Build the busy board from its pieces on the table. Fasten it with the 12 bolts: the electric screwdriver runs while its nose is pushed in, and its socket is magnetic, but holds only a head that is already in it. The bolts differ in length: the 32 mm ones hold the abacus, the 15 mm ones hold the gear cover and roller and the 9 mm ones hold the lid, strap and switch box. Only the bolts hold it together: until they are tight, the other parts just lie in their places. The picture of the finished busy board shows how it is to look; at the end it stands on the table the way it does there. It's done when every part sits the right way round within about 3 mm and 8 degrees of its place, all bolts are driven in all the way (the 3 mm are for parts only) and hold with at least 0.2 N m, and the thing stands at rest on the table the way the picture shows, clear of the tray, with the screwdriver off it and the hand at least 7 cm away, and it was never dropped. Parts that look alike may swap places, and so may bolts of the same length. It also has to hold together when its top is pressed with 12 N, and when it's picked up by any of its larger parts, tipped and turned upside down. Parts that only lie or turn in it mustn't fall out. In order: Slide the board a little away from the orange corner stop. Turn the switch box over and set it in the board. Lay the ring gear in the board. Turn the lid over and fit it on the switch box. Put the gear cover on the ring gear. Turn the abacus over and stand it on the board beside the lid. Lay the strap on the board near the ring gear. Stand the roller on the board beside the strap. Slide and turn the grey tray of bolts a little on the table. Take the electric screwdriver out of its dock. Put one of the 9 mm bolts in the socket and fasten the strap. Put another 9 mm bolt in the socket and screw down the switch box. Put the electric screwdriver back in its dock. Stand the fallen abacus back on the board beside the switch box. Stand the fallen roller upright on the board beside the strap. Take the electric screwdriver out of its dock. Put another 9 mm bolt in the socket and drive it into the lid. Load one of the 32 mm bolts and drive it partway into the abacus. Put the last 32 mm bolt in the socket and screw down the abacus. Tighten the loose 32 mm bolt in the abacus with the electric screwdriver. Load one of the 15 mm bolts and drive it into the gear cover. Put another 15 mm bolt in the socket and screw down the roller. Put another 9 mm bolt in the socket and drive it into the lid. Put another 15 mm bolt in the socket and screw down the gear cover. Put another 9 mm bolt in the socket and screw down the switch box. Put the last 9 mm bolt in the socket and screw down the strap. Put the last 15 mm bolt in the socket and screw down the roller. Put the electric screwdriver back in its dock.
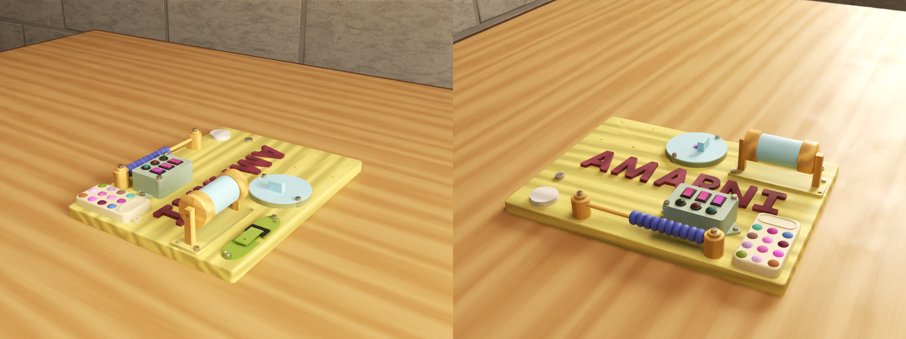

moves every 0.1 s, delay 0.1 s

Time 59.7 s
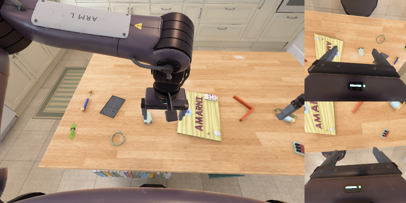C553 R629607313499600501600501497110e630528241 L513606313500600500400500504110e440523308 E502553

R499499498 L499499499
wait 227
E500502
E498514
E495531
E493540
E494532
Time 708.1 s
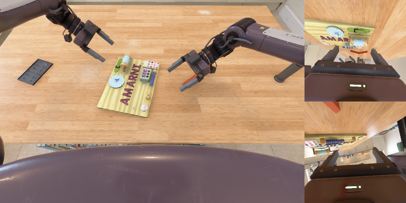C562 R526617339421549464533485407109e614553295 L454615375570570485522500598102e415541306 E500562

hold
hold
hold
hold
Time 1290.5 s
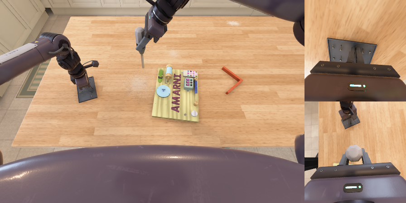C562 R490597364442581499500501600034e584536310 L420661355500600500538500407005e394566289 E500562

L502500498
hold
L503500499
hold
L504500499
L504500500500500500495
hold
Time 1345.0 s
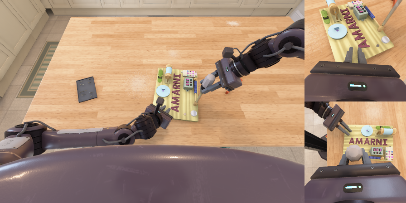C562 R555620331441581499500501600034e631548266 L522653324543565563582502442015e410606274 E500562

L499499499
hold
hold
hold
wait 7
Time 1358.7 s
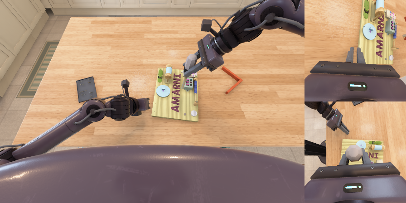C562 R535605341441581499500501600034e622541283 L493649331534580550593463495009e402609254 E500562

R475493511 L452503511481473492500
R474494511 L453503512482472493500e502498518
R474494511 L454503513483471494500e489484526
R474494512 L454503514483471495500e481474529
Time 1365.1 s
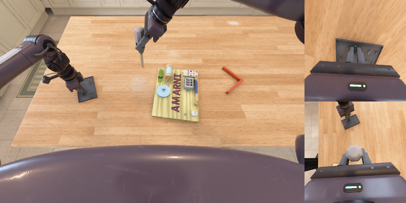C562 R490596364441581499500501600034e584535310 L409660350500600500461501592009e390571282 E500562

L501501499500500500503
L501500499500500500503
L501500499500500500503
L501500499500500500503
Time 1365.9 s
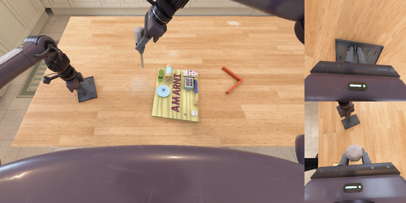C562 R490596364441581499500501600034e584535310 L409660350501600499461501592012e390571283 E500562

hold
L500500497
hold
L499501497
L498501496
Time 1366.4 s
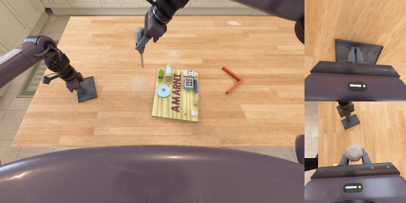C562 R490596364441581499500501600034e584535310 L408660350501600500461501592004e390570283 E500562

L497501496500500501495
hold
hold
hold
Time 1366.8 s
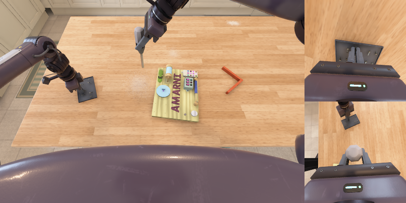C562 R490596364441581499500501600034e584535310 L408660350501600500461500592003e389570282 E500562

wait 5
L500499498
L500498498
L500493499500500500500
L502488500e501492504
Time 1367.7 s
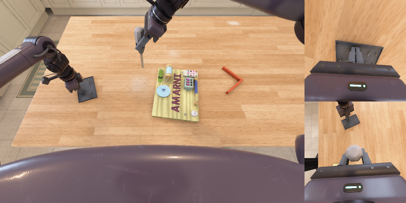C562 R490596364441581499500501600034e584535310 L408660349500600500461500592002e389570282 E500562

L506484500502503499500
L509484500504507498500
L517487501508514497500
L524489503512520496500
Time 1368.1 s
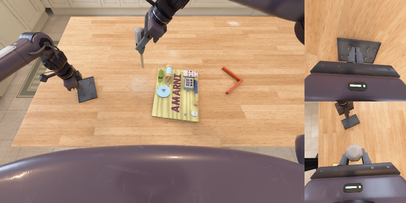C562 R490597364441581499500501600034e584536310 L410655350502600502466498594002e387567281 E500562

L531492504516524495500
L534494505518527496500
L535496506520528498500
L535496506521528499500
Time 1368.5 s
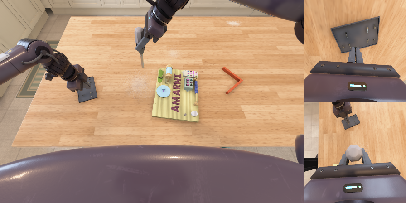C562 R490597364441581499500501600034e584536310 L422652353512597522500478598002e382566273 E500562

L536495505522527500500
L535495505523526502500
L535496505525525504500
L535496504525524506500
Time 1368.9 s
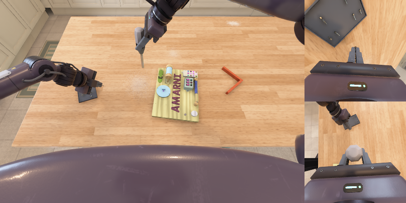C562 R490597364441581499500501600034e584536310 L437651356525586544538449578002e379567266 E500562

L535495504526523507500
L535494504527522508500
L535494504528520510500
L535494503528518511500
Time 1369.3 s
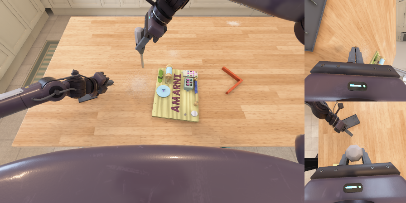C562 R490597364441581499500501600034e584536310 L452649359536568563565433536002e379570263 E500562

L535494503529516512500e511519511
L534494503529514513500
L534493502530512514500
L534493501530511514500
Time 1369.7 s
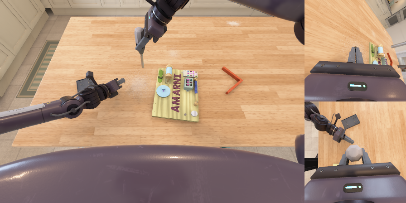C562 R490597364441581499500501600034e584536310 L467646361544545578580441489002e383577267 E500562

L534493502531509515500
L533493503531507516500
L530493501528505515500
L526493501525503513500
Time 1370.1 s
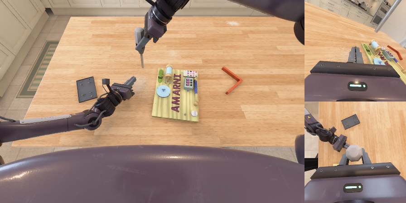C562 R490597364441581499500501600034e584536310 L482643362549518586586473457002e393590273 E500562

L519495500519501509500e523516512
L513497499512500506500
L507498499506500503500
hold
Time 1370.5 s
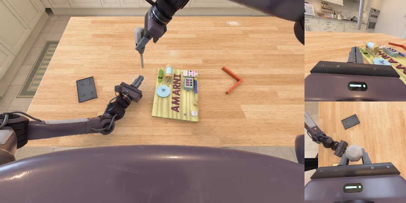C562 R490597364441581499500501600034e584536310 L491641362549500587587500451002e402597277 E500562

L500499499
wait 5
L500499499500500500509
L501499500
L502499501
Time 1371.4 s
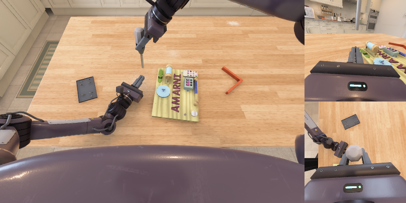C562 R490597364441581499500501600034e584536310 L491641362550500587587501450002e403597277 E500562

L503499502
L504499503
L504499504500500501509
L503499504
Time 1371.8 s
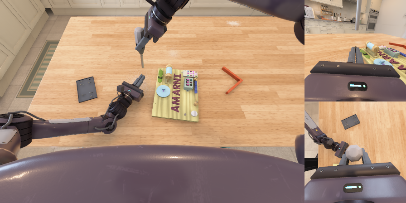C562 R490597364441581499500501600034e584536310 L492641363550500587587501450002e404598278 E500562

L502498503
hold
L501499499500500500509
hold
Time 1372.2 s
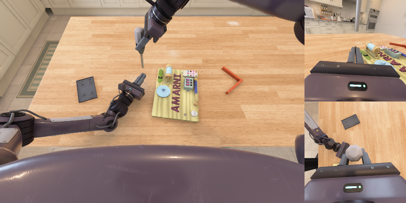C562 R490597364441581499500501600034e584536310 L493641365550500587587501450003e404598278 E500562

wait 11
R501499498
R501503499
R502507499
R502511499
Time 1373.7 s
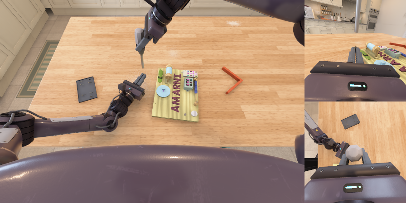C562 R490598364441581499500501600034e584536310 L493641365550500587587501450003e404598279 E500562

R502512499
R502511498
R502508498
R501505498
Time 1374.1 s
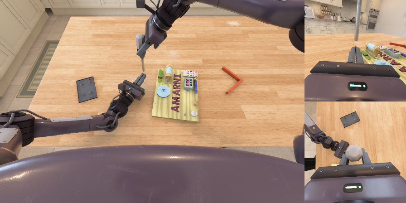C562 R490603364441581499500501600034e584539311 L493641365550500587587501450003e404598278 E500562

R501503498
hold
hold
hold
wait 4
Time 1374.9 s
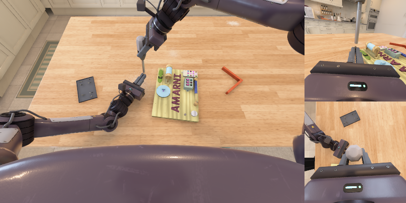C562 R490605364441581499500501600034e585540311 L493641365550500587587501450003e404598278 E500562

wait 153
R500500499
R500502499
R501503498
R501502498
R501501498
